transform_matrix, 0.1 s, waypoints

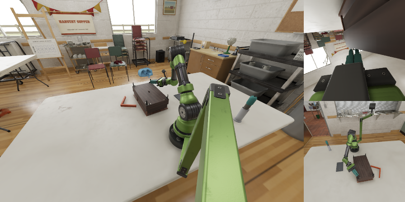R 378 -384 122, 95 -14 -27, 15 99 1, 6. Camera 16 421 561, 33 -73 -60, -91 -41 0
matrix: -0.263 0.152 0.953 0.378 0.051 0.988 -0.143 -0.384 -0.964 0.011 -0.267 0.122; gripper: 0.006

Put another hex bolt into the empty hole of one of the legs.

matrix: -0.256 0.164 0.953 0.378 0.055 0.986 -0.155 -0.384 -0.965 0.013 -0.262 0.120; gripper: 0.000
